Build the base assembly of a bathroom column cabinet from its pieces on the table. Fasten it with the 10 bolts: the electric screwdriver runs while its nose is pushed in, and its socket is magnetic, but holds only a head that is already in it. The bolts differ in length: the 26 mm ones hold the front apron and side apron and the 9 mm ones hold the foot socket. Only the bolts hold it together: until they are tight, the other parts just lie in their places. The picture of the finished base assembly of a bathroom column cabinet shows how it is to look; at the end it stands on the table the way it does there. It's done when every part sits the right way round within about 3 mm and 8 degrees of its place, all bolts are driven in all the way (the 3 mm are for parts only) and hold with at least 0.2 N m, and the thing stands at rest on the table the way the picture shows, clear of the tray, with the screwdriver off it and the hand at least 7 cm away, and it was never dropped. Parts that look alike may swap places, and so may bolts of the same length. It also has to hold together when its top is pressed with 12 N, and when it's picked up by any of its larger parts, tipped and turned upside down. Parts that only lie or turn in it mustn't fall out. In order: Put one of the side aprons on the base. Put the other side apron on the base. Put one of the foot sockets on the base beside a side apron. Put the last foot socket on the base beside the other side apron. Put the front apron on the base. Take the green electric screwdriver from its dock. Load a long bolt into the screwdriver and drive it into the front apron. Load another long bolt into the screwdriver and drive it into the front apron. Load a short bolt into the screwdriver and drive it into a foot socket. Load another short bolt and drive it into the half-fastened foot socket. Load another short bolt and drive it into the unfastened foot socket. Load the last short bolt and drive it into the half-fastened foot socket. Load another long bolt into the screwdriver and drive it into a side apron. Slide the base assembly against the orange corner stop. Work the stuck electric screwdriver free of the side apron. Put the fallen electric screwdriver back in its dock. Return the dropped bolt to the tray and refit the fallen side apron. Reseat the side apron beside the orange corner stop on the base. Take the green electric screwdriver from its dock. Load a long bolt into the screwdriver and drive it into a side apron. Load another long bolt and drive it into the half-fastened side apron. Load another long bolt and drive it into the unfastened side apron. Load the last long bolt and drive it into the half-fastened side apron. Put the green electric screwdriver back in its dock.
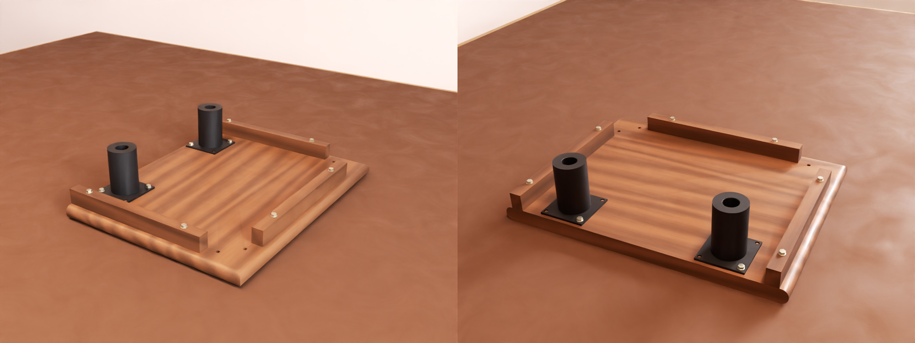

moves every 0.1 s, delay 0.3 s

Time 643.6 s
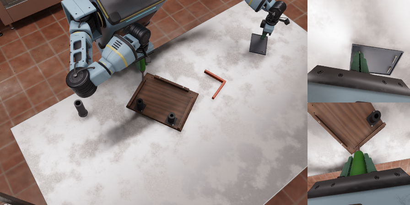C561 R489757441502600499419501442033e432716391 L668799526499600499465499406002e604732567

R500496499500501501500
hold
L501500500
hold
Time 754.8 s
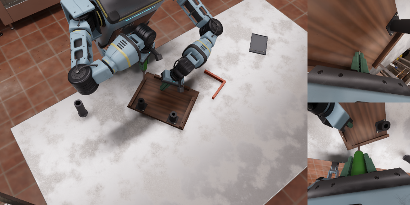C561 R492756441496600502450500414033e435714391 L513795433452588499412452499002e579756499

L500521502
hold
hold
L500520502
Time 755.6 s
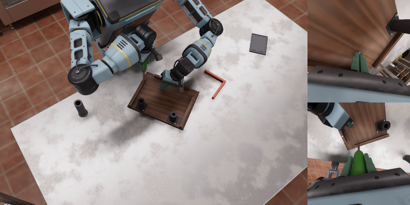C561 R492756441496600503450500414033e435714391 L513795433452588498412452499002e580757499

hold
L499521502
hold
R509499495
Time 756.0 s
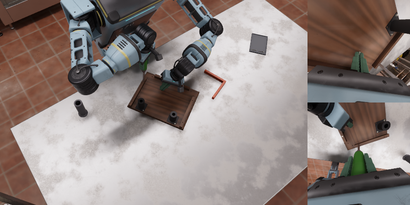C561 R492756441496600503450500414033e435714392 L514795433452588498412452499002e580756499

hold
hold
hold
L499520502
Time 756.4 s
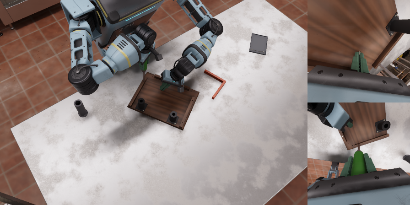C561 R492756441496600503450500414033e435714391 L514795433452588498412452499002e580756499

hold
hold
L499521502
hold
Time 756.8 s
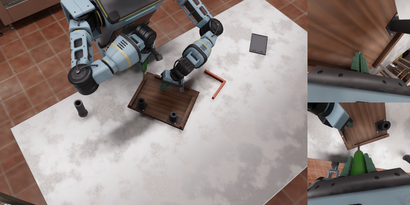C561 R492756441496600503450500414033e435714391 L514795433452588498412452499002e580756499

hold
hold
hold
hold
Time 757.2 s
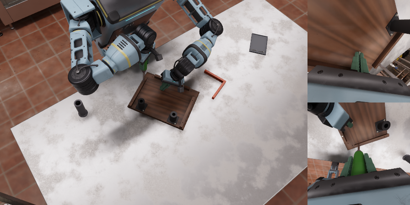C561 R492756441496600503450500414033e435714391 L514795433452588498412452499002e580756499

hold
hold
R508499496502501503500
R506499497501501502500
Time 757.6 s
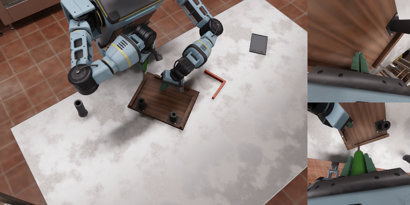C561 R492756441496600503450500414033e435714391 L514795433452588498412452499002e580756499

R505499497501501501500
R504498497501501500500
R503498497500501499500
R503498497500500499500
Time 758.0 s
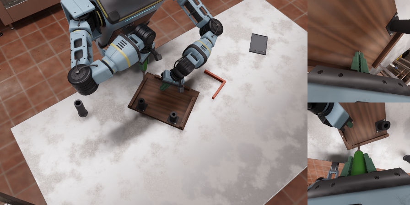C561 R491756441497600502449500414033e434714391 L514795433452588498412452499002e580757499

R502498498499500498500
R501498498499501497500
R500498498499501496500
R499499499498500495500
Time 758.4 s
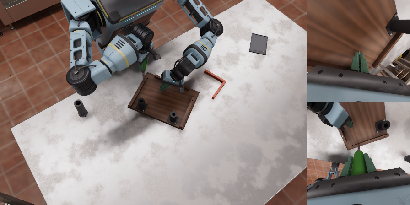C561 R490756441499600501450501414033e433714391 L514795433451587498413451499002e580757499

R499499499498500496500
R500499499
R500499499499500497500
hold
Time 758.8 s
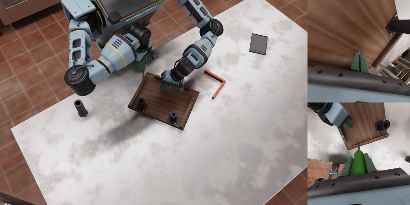C561 R489756442502600500449501414033e431714391 L514795433451587498413451499002e580757499

R501499498
hold
hold
hold
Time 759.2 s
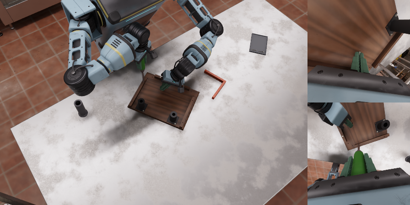C561 R489756442503600500449502414033e431714391 L514795433451587499413451499002e579757499

hold
hold
hold
hold
